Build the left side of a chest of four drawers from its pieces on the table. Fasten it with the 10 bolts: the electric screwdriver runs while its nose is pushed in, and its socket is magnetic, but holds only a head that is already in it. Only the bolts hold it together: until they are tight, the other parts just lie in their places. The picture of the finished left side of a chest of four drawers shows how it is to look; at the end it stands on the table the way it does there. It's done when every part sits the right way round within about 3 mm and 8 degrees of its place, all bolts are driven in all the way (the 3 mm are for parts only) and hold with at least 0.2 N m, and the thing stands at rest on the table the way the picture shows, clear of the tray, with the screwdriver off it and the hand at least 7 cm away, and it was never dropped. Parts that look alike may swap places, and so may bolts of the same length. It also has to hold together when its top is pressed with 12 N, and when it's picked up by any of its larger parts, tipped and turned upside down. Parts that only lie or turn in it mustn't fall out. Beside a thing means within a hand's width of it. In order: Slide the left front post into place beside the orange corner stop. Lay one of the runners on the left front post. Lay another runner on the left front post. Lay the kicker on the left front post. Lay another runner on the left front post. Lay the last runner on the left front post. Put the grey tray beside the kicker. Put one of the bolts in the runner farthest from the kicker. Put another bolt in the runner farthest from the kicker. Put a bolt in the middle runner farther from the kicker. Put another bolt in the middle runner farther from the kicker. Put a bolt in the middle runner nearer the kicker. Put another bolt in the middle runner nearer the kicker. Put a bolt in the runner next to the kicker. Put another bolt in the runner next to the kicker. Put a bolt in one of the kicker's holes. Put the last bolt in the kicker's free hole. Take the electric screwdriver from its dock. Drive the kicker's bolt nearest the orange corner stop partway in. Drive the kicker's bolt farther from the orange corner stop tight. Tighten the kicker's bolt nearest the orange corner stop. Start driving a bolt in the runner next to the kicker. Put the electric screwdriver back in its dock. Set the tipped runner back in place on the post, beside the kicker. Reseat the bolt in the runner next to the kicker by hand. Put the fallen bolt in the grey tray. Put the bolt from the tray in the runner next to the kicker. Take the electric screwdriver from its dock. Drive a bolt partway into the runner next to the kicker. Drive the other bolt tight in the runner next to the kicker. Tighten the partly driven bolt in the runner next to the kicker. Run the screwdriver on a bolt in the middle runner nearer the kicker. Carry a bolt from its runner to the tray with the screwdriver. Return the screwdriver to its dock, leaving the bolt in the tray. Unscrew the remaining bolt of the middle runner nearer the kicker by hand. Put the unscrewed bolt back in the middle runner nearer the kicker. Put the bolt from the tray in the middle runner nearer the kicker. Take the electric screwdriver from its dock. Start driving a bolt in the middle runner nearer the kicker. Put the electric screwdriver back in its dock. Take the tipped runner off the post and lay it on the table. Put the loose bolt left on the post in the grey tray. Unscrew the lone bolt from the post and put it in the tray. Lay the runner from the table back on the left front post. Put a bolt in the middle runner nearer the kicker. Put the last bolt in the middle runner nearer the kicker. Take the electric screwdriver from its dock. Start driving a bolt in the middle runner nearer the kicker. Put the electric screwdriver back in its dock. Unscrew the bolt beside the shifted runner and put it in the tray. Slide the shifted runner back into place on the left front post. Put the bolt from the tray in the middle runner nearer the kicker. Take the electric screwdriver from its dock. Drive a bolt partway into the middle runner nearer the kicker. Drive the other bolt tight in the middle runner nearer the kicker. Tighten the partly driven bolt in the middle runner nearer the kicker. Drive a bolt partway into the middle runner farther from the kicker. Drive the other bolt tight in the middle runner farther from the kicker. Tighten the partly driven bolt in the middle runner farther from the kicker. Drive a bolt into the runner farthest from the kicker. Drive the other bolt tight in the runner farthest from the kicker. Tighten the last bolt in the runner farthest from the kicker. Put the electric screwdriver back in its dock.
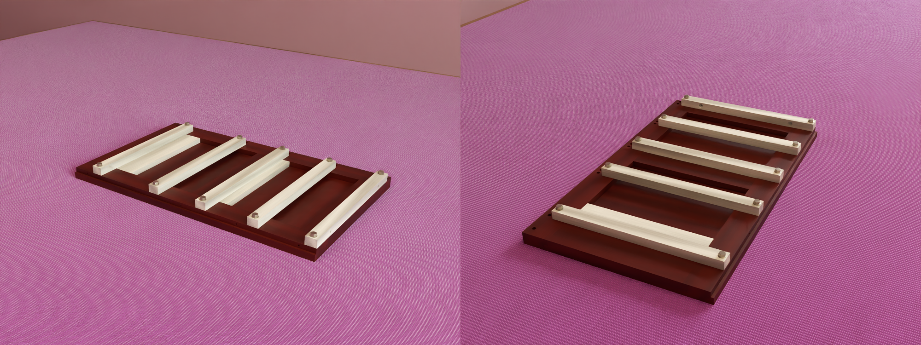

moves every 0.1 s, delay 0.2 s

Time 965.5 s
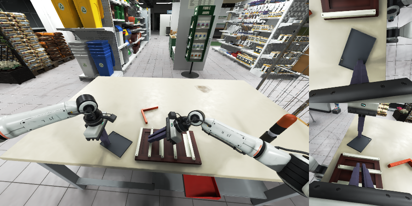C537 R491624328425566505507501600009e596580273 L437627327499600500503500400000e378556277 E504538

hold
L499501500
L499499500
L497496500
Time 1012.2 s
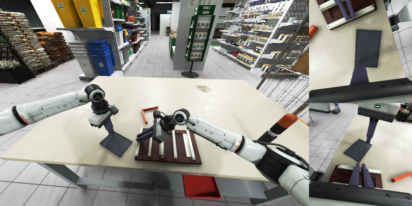C538 R476623329425566505507501600009e585580279 L439623340499600501471500404000e385553285 E504538

hold
hold
hold
hold
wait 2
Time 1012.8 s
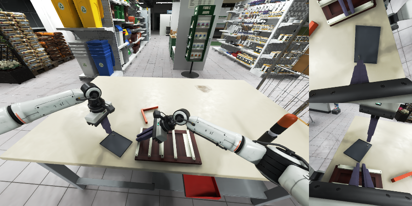C538 R476624329425566505507501600009e585580279 L436622341499600501471500404000e384553284 E504538

hold
hold
hold
hold
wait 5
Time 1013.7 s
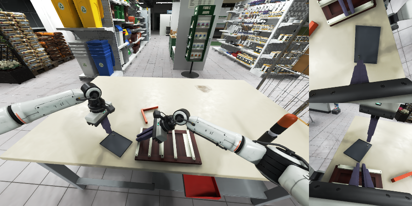C538 R476624329425566505507501600009e585580279 L436622341499600501471500404000e384553284 E504538

hold
hold
hold
hold
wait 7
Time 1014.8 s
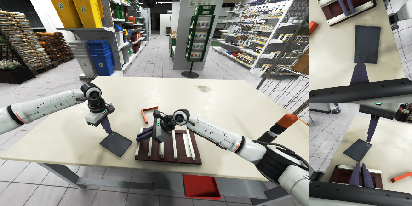C538 R476624329425566505507501600009e585580279 L436622341499600501471500404000e384553284 E504538

hold
hold
hold
hold
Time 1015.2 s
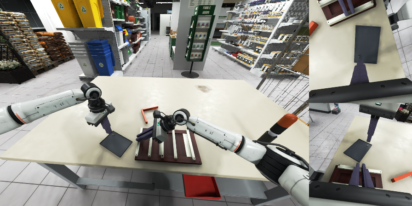C538 R476624329425566505507501600009e585580279 L436622341499600501471500404000e384553284 E504538

hold
hold
hold
hold
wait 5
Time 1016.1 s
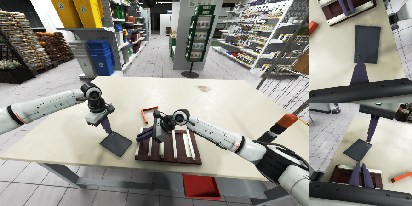C538 R476624329425566505507501600009e585580279 L436622341499600501471500404000e384553284 E504538

hold
hold
hold
hold
hold
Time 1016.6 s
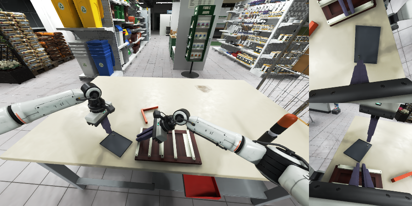C538 R476624329425566505507501600009e585580279 L436622341499600501471500404000e384553284 E504538

hold
hold
hold
hold
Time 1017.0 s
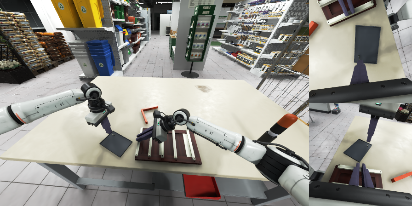C538 R476624329425566505507501600009e585580279 L436622341499600501471500404000e384553284 E504538

hold
hold
hold
hold
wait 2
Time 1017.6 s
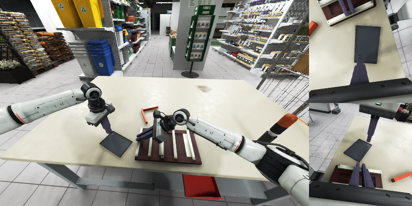C538 R476624329425566505507501600009e585580279 L436622341499600501471500404000e384553284 E504538

hold
hold
hold
hold
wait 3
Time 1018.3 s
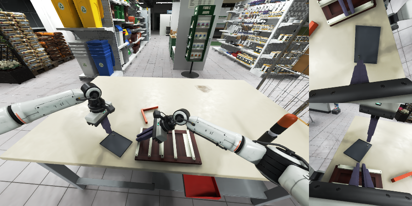C538 R476624329425566505507501600009e585580279 L436622341499600501471500404000e384553284 E504538

hold
hold
hold
hold
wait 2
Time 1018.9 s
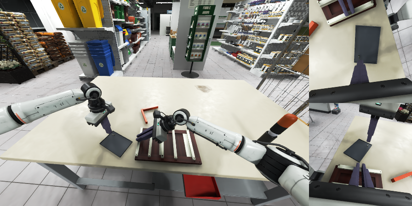C538 R476624329425566505507501600009e585580279 L436622341499600501471500404000e384553284 E504538

L500493500500500501500
L500485501500500501514
L501482501501501504511
L502485500503502508500
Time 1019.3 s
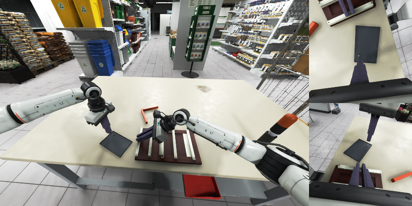C538 R476624329425566505507501600009e585580279 L436620341499600501471500404000e384552284 E504538

L503493499505502512500
L502499500506502516500e514494513
L503503500506503518500
L504503500506503518500
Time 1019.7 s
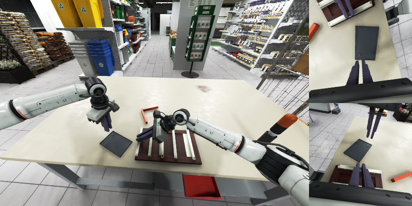C538 R476624329425566505507501600009e585580279 L437616340485599507469502405011e386549287 E504538

L504503499506503517500
L503503499506503517500
L503505500505503515500
L503508500504502511500e519501510
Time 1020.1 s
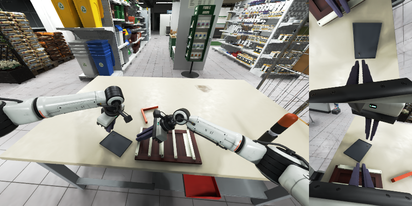C538 R476623329425566505507501600009e585580279 L439617340460590517464502407011e395548293 E504538

L502512500502501507500
L500513500e508499504
L499510500
L500504501
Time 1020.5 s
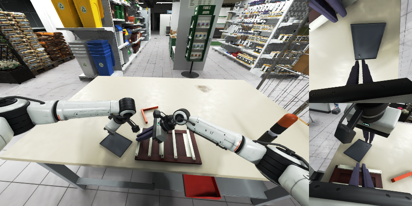C538 R476623329425566505507501600009e585580279 L440621340448582523461501408011e404549298 E504538

hold
hold
hold
hold
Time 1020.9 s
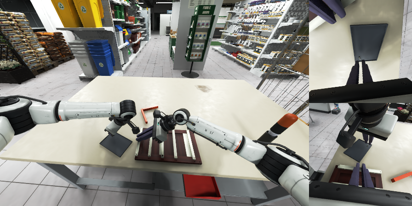C538 R476623329425566505507501600009e585580279 L440623340448582522461501408011e404549298 E504538

hold
L500500500
hold
hold
L500500500
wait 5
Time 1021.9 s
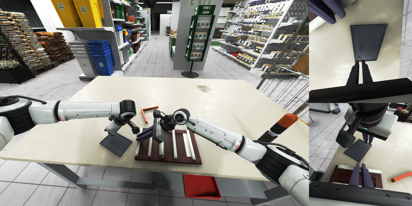C538 R476623329425566505507501600009e585580279 L440623340448582522461501408011e404549298 E504538

hold
hold
hold
hold
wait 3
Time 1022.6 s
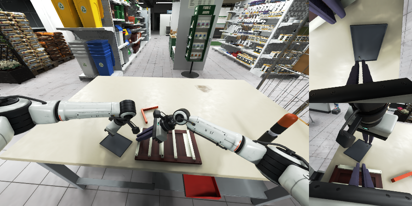C538 R476623329425566505507501600009e585580279 L440623340448582522461501408011e404549298 E504538

hold
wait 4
L500501500
L501504500
L502508500
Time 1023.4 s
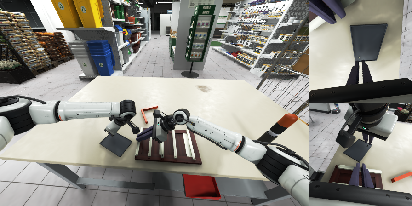C538 R476623329425566505507501600009e585580279 L440623340448582522461501408011e404549298 E504538

L501508500
L500507500
L500505500
L500504500
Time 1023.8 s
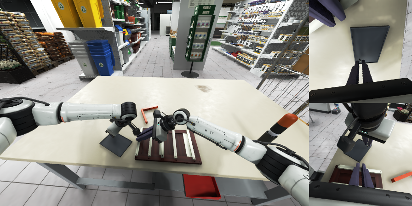C538 R476623329425566505507501600009e585580279 L440626340448582522461501408011e405550298 E504538

L500503500
L500502500
hold
L500502500500500500489
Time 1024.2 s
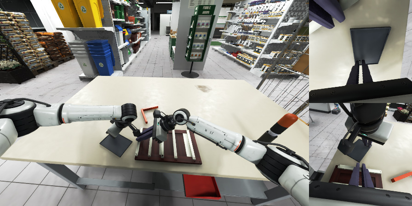C538 R476623329425566505507501600009e585580279 L440627340448582522461501408011e405551298 E504538

hold
hold
L500502500500500500500
hold
hold
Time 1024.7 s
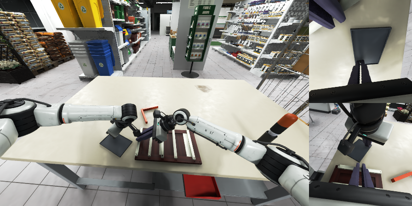C538 R476623329425566505507501600009e585580279 L440627340448582523461501408006e405551298 E504538

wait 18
L499499500
L500492500
L502484501500500498500
L505481501500499495500
L509485502499498492500
L516493504498497488500
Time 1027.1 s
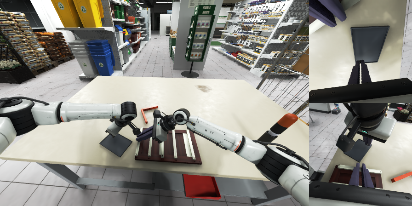C538 R476623329425566505507501600009e585580279 L441624340449583523461502408006e405549298 E504538

L521498506498496484500
L523500507498496482500
L523499507498496482500
L522499506497495482500
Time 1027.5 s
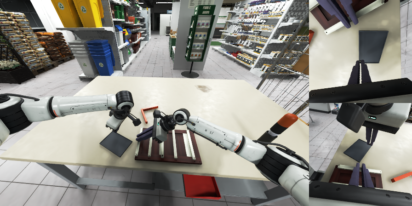C538 R476623329425566505507501600009e585580279 L447619341463591519466506406006e402548297 E504538

L522499506497495482500
L523499506497496482500
L523498506496496482500
L523498506496495482500
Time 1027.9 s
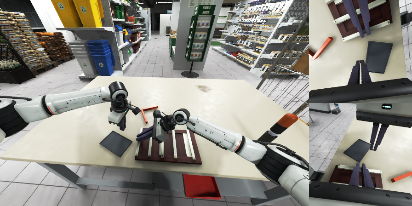C538 R476623329425566505507501600009e585580279 L457618344488598513475509404006e399549295 E504538

L523497506496495483500
L523497505495496483500
L523497505494496483500
L523497505494496483500
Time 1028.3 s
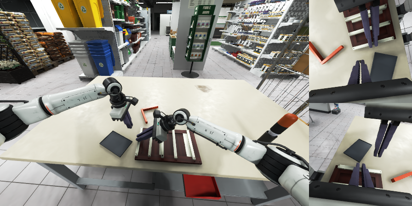C538 R476623329425566505507501600009e585580279 L466616347513599506484508402006e398552294 E504538

L522497505495496484500
L517500504495496486500
L512504503496497490500
L507508502498498494500
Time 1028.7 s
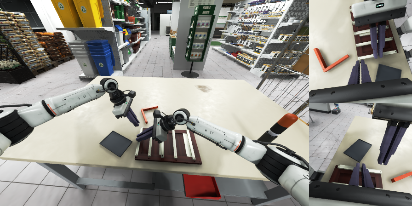C538 R476623329425566505507501600009e585580279 L476615349537593499492502400006e399557294 E504538

L503511501
L501508501
L500505500
hold
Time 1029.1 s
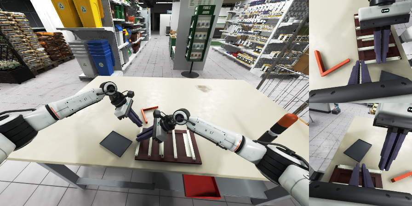C538 R476623329425566505507501600009e585580279 L479617350547588497495499400006e399561293 E504538

L500502500
hold
L500501500
hold
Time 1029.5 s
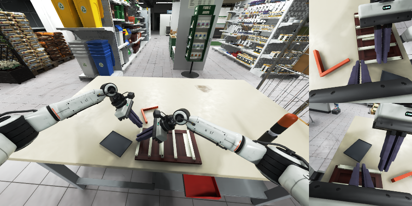C538 R476623329425566505507501600009e585580279 L479619350546588497495499400006e399561293 E504538

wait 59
L500501500
L500503500
L499504500
L500504500
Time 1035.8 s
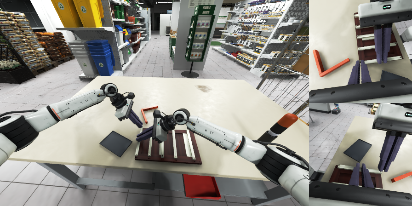C538 R476623329425566505507501600009e585580279 L479619350546589497495499400006e399561293 E504538

hold
L500502500
L500502501
L501503501
hold
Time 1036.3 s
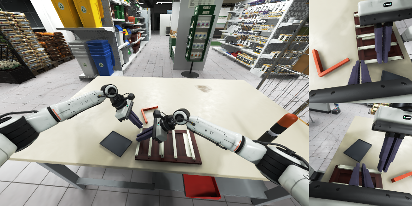C538 R476623329425566505507501600009e585580279 L479620350547588497495499400006e399562293 E504538

L500503499
L500501500500500499500
L500500501
L500500501500500496500
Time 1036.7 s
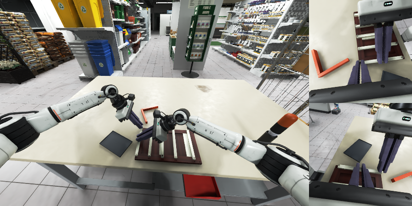C538 R476623329425566505507501600009e585580279 L479621350547588497495499400006e400562293 E504538

L500501500500500491500
L499501500500500488500
L499501500499500487500
L499501500499500487500
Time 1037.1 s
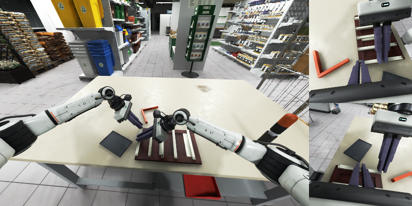C538 R476623329425566505507501600009e585580279 L479621350555583496495499400006e398564291 E504538

L499501501499500486500
L499502501499500489500
L499502500500500492500
L499502500
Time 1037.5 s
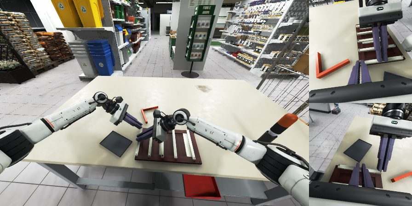C538 R476623329425566505507501600009e585580279 L478621350570571495494498400006e395569287 E504538

L499501500500500499500
hold
hold
hold
hold
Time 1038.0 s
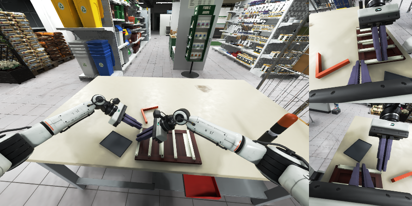C538 R476623329425566505507501600009e585580279 L478622350574567495494499400006e395572286 E504538

hold
hold
hold
hold
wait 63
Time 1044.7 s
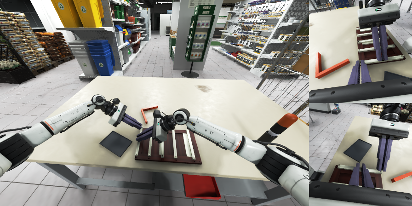C538 R476623329425566505507501600009e585580279 L478622350574567495494499400006e395572286 E504538

hold
hold
hold
hold
hold
hold
hold
hold
L500500501
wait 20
E495500
E474500
E447500
E427500
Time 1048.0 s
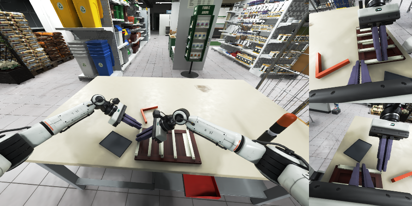C538 R476623329425566505507501600009e585580279 L477622350574567495494499400006e395572285 E503538

E428500
E451500
hold
hold
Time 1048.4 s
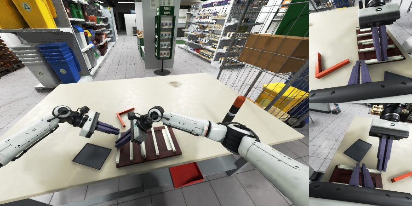C538 R452623322426566485481501598009e570580302 L448621343573567514520499402006e385571259 E487538

hold
hold
hold
hold
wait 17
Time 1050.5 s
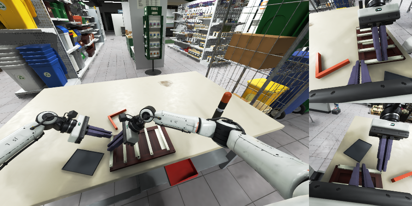C538 R447622315428566479472501596009e567579306 L442621336571567520529499404006e386571247 E484538

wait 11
L500500500500500500514
L500500500500500500505
hold
hold
hold
R501497500 L498496499
R503487500500500499540 L495489498
R510475502500501500540 L488481497
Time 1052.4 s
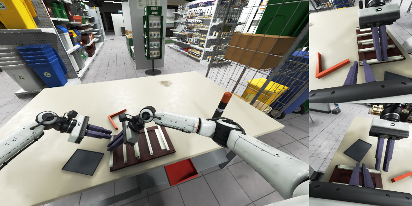C538 R447622315428566479472501596009e567579306 L442621336571567521529499404020e386571247 E484538

R520468505500502500540 L480475495
R530467509500503500540 L475473493
R537468510500503500532 L475475492
R541470510500504500500 L479480493
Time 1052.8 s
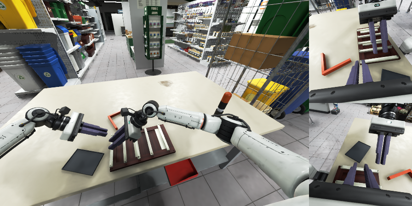C538 R452613316428566480474501597038e572575307 L437613334571567521529499404011e383567245 E484538

R543471511499504500500 L485487495
R543471511499504501500 L492493498
R543471510500504501500 L497497499
R542471510500504500500
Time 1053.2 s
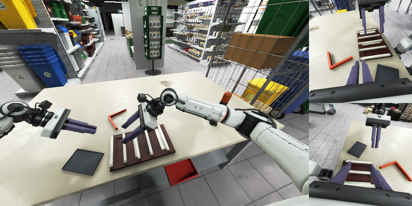C538 R470600321427566485480501598070e588569306 L427605332571567521529499404011e380563242 E484538

R542471511499503500500
R542471512499503500500
R542470512500504500500e528480485
R542470512500504500500
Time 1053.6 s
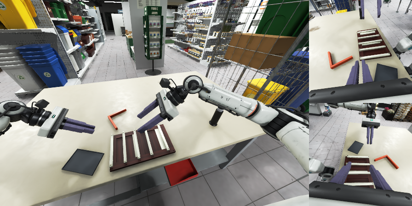C538 R488587325425565489487501599070e603562300 L426604331571567520529499404011e380563241 E484538

R542471512500504500500
R543471512500504500500
R543470512499504500500
R543472511499504500500
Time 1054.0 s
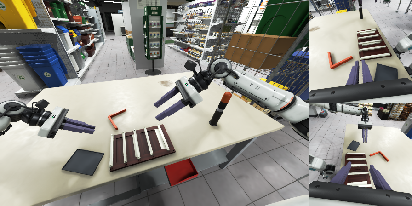C538 R507574330424565494493500600070e615554293 L427604331571567520529499404011e380563241 E484538

R543476511500504500500
R545482512500504500500
R548489512500504500500
R550496512500505500500
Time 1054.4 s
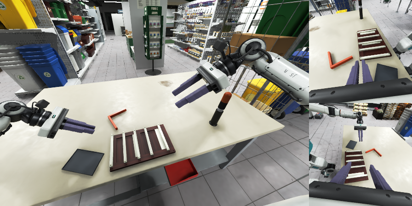C538 R526562335424565499499501600070e623548285 L427604331571567520529499404011e380563241 E484538

R551499513500505500500
R552500514500505500500
R552500514500505500500
R551500513500505500500
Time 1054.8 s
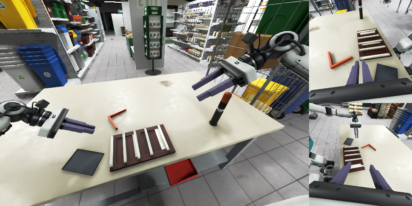C538 R548559340424565505506501600070e630544275 L427604331571567520529499404011e380563241 E484538

R551500514500505500500
R551501514499505500500
R551501514499505500500
R551501514500505499500e498498504
